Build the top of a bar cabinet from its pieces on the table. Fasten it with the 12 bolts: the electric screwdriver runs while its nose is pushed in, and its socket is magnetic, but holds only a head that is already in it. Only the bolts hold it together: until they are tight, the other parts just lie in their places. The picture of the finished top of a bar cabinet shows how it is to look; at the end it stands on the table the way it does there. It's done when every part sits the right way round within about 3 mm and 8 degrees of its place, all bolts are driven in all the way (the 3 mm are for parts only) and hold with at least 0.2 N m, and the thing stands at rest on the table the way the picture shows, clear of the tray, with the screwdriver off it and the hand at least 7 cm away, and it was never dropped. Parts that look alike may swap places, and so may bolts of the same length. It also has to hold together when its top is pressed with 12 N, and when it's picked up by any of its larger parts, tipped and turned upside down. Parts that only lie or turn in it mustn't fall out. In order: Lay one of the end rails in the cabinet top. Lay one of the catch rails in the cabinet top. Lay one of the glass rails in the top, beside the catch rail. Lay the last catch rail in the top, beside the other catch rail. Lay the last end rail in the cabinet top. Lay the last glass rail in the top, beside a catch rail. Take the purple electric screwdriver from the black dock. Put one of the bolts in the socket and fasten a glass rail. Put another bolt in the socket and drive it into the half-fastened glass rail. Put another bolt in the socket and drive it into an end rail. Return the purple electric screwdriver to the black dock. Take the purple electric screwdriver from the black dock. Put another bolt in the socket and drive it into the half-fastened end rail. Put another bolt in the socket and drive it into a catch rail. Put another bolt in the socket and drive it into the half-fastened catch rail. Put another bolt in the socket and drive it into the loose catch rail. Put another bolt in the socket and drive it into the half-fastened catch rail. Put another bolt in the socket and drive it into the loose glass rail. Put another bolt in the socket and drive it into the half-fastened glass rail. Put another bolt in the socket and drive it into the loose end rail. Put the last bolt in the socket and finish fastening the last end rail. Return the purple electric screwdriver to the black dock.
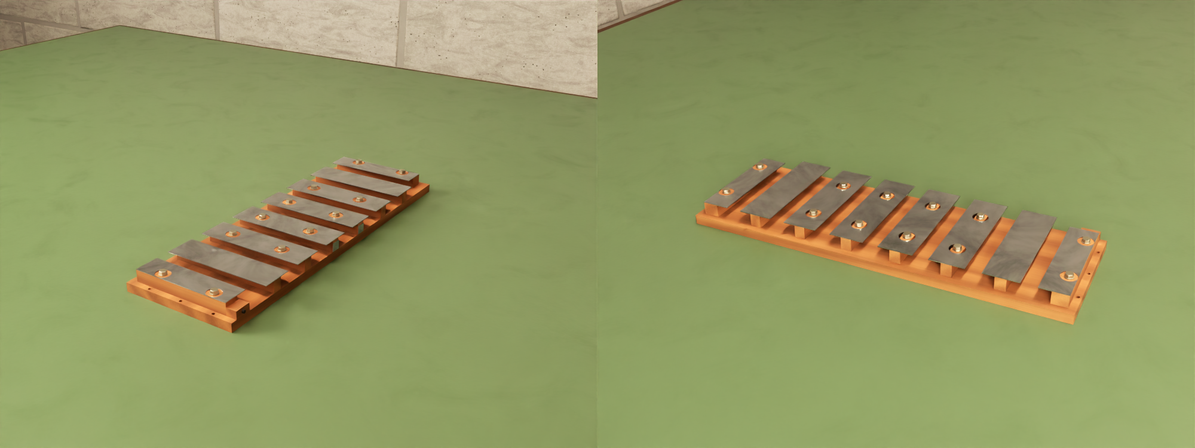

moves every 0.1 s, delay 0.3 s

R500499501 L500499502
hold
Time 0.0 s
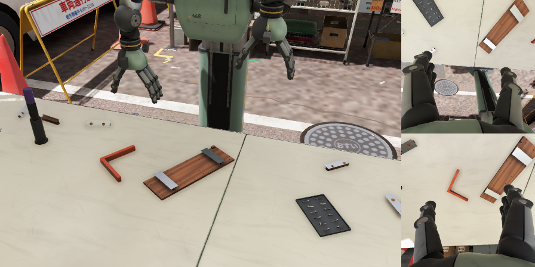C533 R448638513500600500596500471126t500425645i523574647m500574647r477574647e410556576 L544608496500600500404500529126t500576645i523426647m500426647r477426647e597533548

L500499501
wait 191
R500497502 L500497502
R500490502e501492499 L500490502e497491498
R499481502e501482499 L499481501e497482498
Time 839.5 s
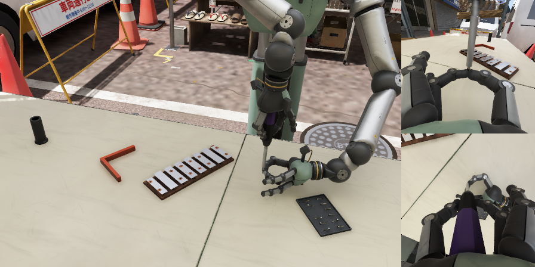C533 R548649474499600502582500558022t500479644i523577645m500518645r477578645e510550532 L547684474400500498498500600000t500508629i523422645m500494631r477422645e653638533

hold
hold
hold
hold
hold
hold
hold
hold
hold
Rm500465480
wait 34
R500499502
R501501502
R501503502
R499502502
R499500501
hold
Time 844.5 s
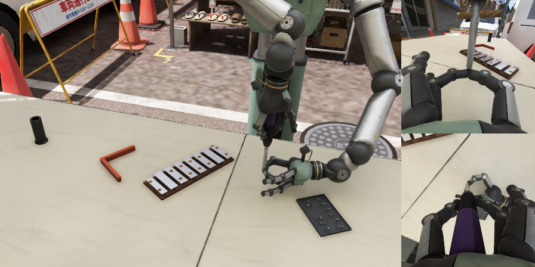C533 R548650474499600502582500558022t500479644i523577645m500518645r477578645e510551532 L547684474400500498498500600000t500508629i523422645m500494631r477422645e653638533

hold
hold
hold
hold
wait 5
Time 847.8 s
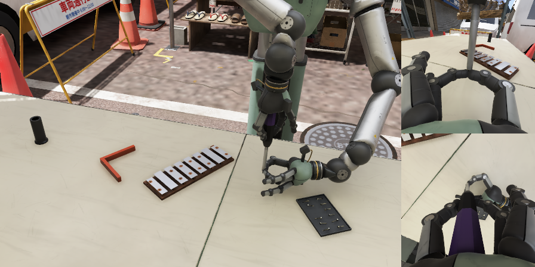C533 R548649474499600502582500558022t500479644i523577645m500518645r477578645e510551532 L547683474400500498498500600000t500508629i523422645m500494631r477422645e653638533

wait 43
Rm500465481
hold
hold
hold
hold
hold
Lt500496498
hold
hold
hold
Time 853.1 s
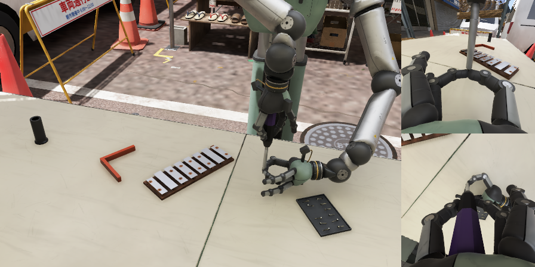C533 R548649474499600502582500558022t500479644i523577645m500518645r477578645e510551532 L547684474400500498498500600000t500508629i523422645m500494631r477422645e653638533

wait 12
R499497502500499500500
R499496502500497500500
R499496502500488500500
R499497502500478499500
R499497502500477499500
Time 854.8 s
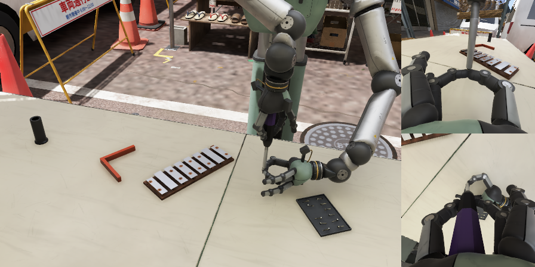C533 R548649474499600502581500559022t500479644i523577645m500518645r477578645e510550532 L547684474400500498498500600000t500508629i523422645m500494631r477422645e653638533

R498497501500482500500
R499498501500489500500
hold
hold
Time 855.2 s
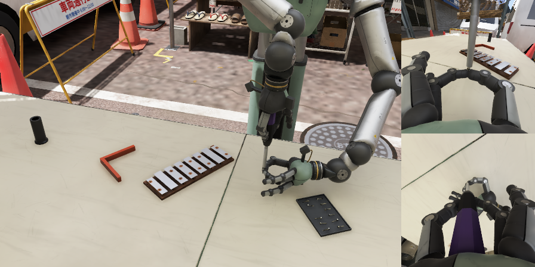C533 R548648474499600502559499581022t500479644i523577645m500518645r477578645e511548533 L547684474400500498498500600000t500508629i523422645m500494631r477422645e653638533

R499498502
hold
hold
hold
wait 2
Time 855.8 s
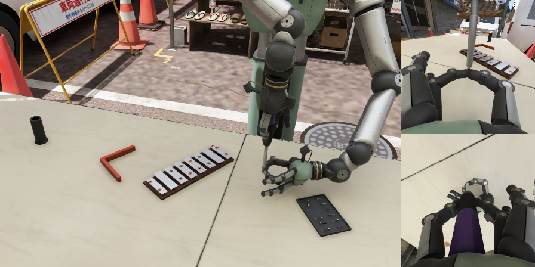C533 R548648474499600502556499583022t500479644i523577645m500518645r477578645e511547533 L547684474400500498498500600000t500508629i523422645m500494631r477422645e653638533

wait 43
R499499502
R499500503
R499501503
R499502502
hold
R500499502
hold
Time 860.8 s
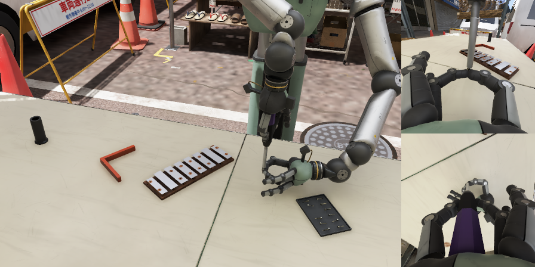C533 R548649474499600502556499583022t500479644i523577645m500518645r477578645e511548533 L547684474400500498498500600000t500508629i523422645m500494631r477422645e653638533

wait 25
R499499502
R499500502
hold
hold
R499498502
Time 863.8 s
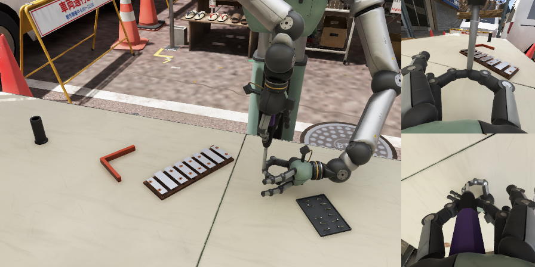C533 R548650474499600502556499583022t500479644i523577645m500518645r477578645e511548533 L547684474400500498498500600000t500508629i523422645m500494631r477422645e653638533

R499497501
R499496501
hold
hold
hold
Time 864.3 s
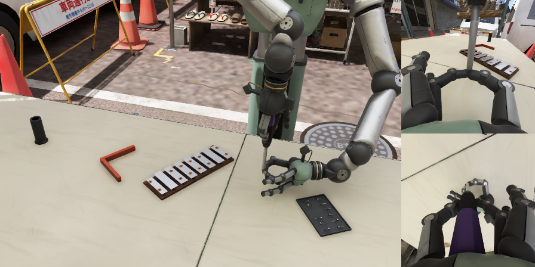C533 R548650474499600502556499583022t500479644i523577645m500518645r477578645e511548533 L547684474400500498498500600000t500508629i523422645m500494631r477422645e653638533

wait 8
R499497502500499500500
R500496501500496500500
R500496501500492500500
R499496501500490499500
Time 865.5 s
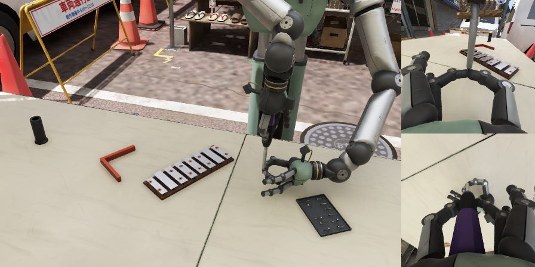C533 R548649474499600502556499583022t500479644i523577645m500518645r477578645e511548533 L547684474400500498498500600000t500508629i523422645m500494631r477422645e653638533

R499497501500490499500
R498498501500494500500
hold
hold
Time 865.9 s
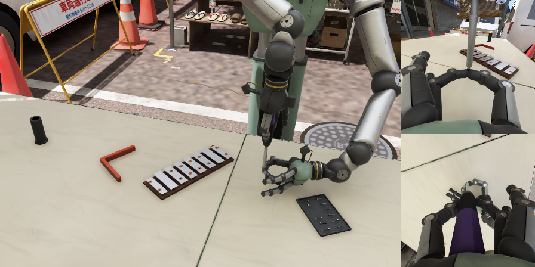C533 R548648473499600502544498590022t500479644i523577645m500518645r477578645e512547533 L547684474400500498498500600000t500508629i523422645m500494631r477422645e653638533

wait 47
R500499502
R500500502
R500502502
R499502502
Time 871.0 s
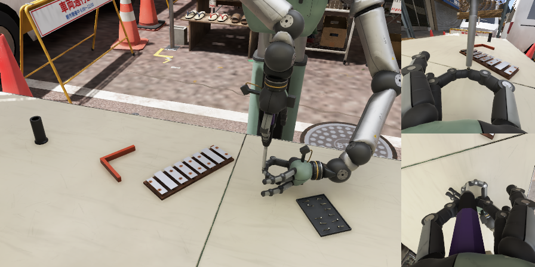C533 R548648473499600502543499590022t500479644i523577645m500518645r477578645e512547533 L547684474400500498498500600000t500508629i523422645m500494631r477422645e653638533

R499501502
hold
hold
hold
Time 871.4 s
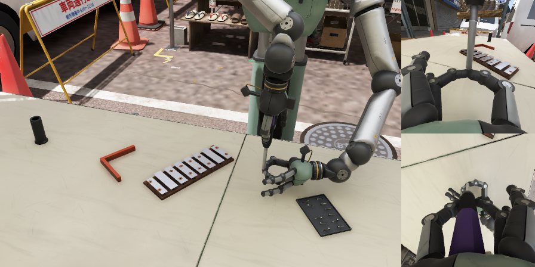C533 R548650473499600502543499590022t500479644i523577645m500518645r477578645e512547533 L547684474400500498498500600000t500508629i523422645m500494631r477422645e653638533

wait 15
Lt500496497
hold
hold
hold
hold
hold
hold
hold
hold
R499498502
R499497502
R499496502
hold
hold
hold
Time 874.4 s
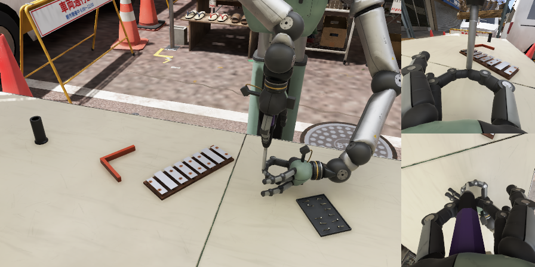C533 R548649474499600502543499590022t500479644i523577645m500518645r477578645e512547533 L547683474400500498498500600000t500508629i523422645m500494631r477422645e653638533

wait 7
R500497502
R500496502500502500500
R500496502499508500500
R499496501499516500500
R499497501500519500500e501504499
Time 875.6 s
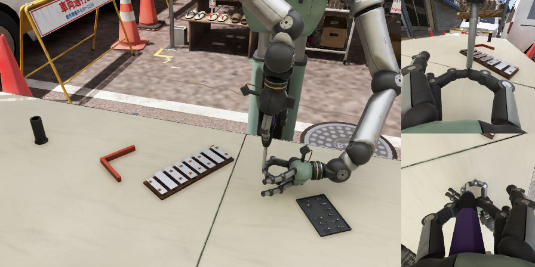C533 R548649474499600502543499590022t500479644i523577645m500518645r477578645e512547533 L547684474400500498498500600000t500508629i523422645m500494631r477422645e653638533

R500498502500518500500
R500499502500511500500
R499499502500505500500
R500498502
